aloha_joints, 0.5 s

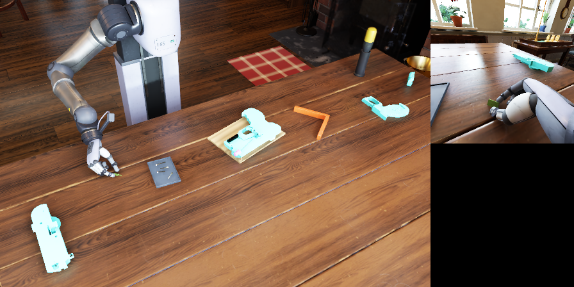R joints 150 132 21 115 -142 -37 76, 461 -355 11, 53 47 -71, 67 -75 0, 5, tips 13 27 104, 13 52 104, 6 37 61, -9 34 54. Torso joints 690. Base. Camera 1343 -511 884, -64 38 -67, 51 86 1
[2.618, 2.298, 0.374, 2.007, -2.487, -0.654, 1.331, 0.06, 0.013, 0.027, 0.104, 0.013, 0.052, 0.104, 0.006, 0.037, 0.061, -0.009, 0.034, 0.054, 0.690, 0.000, 0.000, 0.000]

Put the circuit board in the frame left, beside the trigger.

[2.620, 2.300, 0.368, 2.000, -2.488, -0.647, 1.328, 0.00, 0.013, 0.031, 0.103, 0.013, 0.047, 0.104, 0.006, 0.037, 0.057, -0.009, 0.034, 0.051, 0.690, 0.000, 0.000, 0.000]
